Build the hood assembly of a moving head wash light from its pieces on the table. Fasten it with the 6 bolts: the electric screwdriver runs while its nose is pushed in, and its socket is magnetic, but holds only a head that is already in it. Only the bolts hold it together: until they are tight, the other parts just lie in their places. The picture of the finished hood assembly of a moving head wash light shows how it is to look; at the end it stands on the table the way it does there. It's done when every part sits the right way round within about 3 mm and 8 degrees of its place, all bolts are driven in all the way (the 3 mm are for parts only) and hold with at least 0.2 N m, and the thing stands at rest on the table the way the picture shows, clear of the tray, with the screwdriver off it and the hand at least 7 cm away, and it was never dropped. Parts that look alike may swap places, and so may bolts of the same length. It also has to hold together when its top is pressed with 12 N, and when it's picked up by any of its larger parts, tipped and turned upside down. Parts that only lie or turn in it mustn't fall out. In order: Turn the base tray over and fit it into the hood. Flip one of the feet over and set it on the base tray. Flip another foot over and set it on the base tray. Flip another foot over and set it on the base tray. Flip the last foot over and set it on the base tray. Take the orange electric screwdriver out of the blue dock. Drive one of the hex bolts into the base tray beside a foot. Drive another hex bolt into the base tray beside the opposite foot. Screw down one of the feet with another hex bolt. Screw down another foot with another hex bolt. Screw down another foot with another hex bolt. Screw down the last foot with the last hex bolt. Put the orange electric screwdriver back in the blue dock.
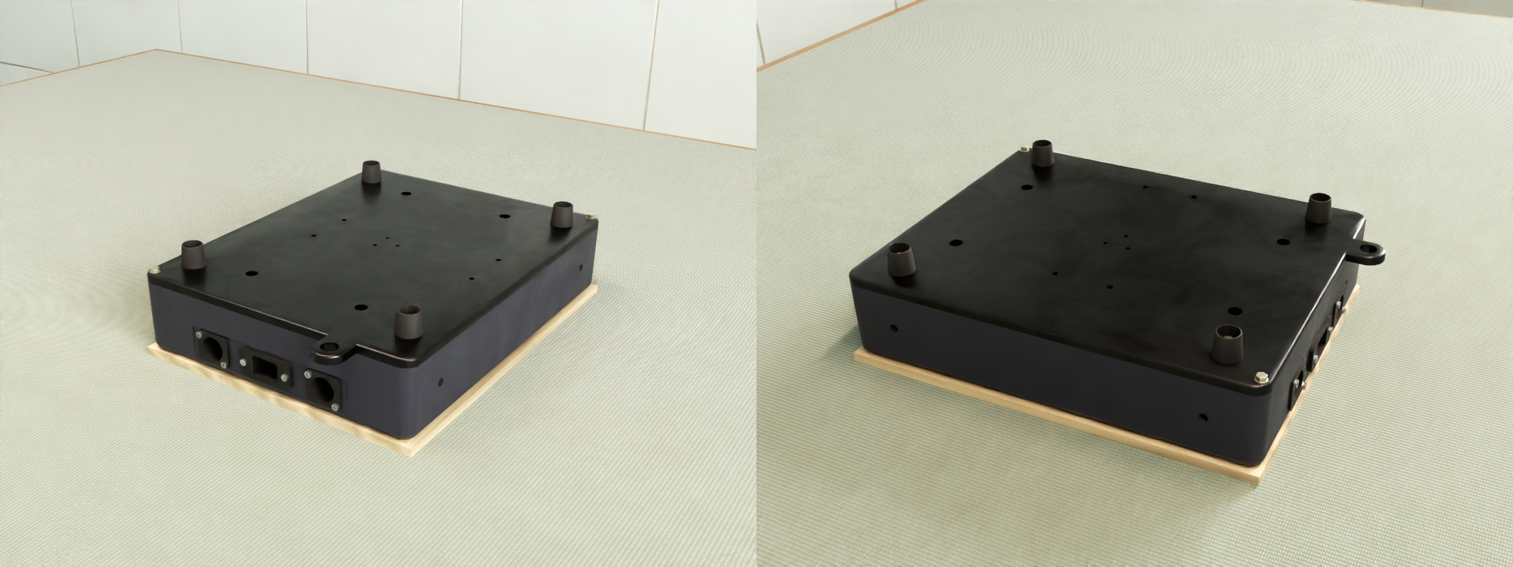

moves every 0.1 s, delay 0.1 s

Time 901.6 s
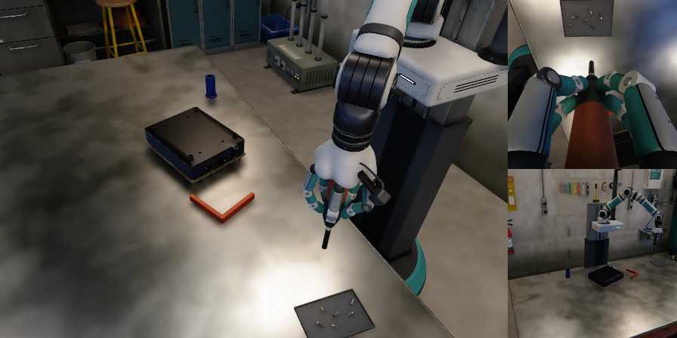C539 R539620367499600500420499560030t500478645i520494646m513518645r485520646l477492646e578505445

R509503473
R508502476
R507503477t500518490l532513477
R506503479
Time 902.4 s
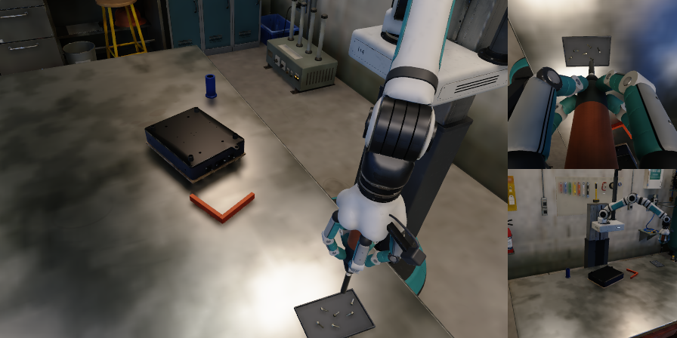C539 R544623350499600500420499560030t500478645i520494646m513518645r485520646l477492646e579515436

hold
hold
Rm483480485
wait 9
Rl532513476
hold
hold
hold
hold
hold
hold
hold
hold
Ri468508477
hold
hold
hold
Rr514473481l532514476
hold
hold
hold
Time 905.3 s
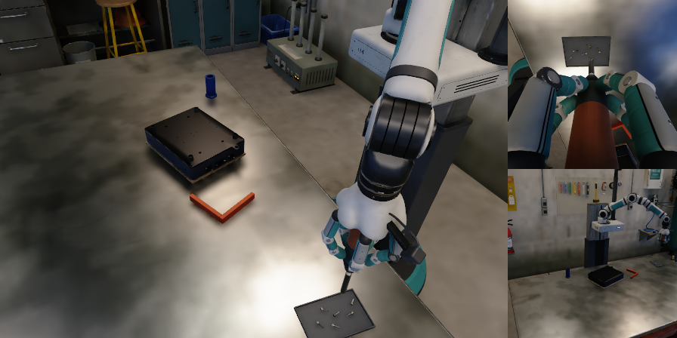C539 R544623350499600500420499560030t500478645i520494646m513518646r485520646l476493646e579515436

hold
hold
hold
Rr514472481
hold
hold
hold
hold
hold
Rm483481485
Ri468509477
hold
hold
hold
hold
Rl533514475
hold
hold
hold
hold
hold
hold
Rm484481486
Ri468508477
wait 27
Rl533514474
hold
Rr514472480
hold
hold
hold
hold
hold
hold
hold
hold
hold
hold
hold
hold
hold
hold
hold
hold
hold
Rm484482486
hold
Rt500517491i469508478
hold
hold
hold
hold
hold
hold
hold
hold
hold
Rm484482487
hold
hold
hold
hold
hold
hold
hold
hold
hold
hold
hold
Rl533515474
hold
hold
Rr514472481
hold
hold
hold
hold
hold
hold
hold
hold
hold
hold
hold
hold
hold
hold
hold
hold
hold
hold
hold
hold
hold
hold
hold
hold
hold
hold
Rl534514474
hold
hold
Rr514471480
hold
Rr513472481
hold
hold
Rr514471480
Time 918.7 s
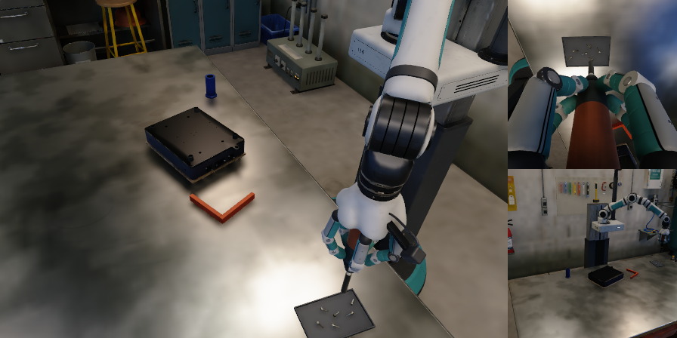C539 R544623350499600500420499560030t500478645i520494646m513518646r485520646l477493646e579515436

hold
hold
Rr513472481
hold
hold
Rr514471480
hold
hold
Rr513472481
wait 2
R502501502500503500500r514471480
R504506504500506500500
R508513506500512500500
R511519508500517500500r513472481
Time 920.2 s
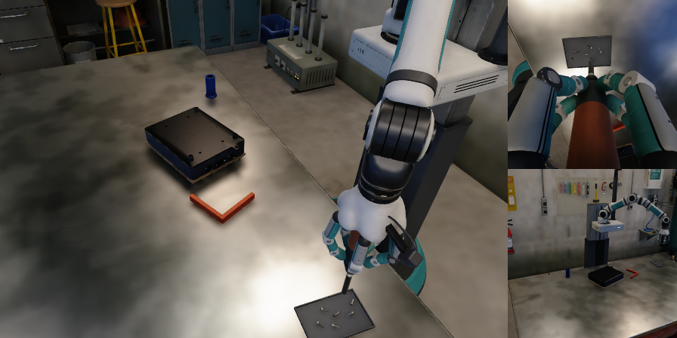C539 R545627351499600500426500567030t500478645i520494646m513518646r485520646l477493646e579516435

R514526510500522500500
R516530512501525500500l534514473
R518531512501526500500r514471480
R517531512500526500500
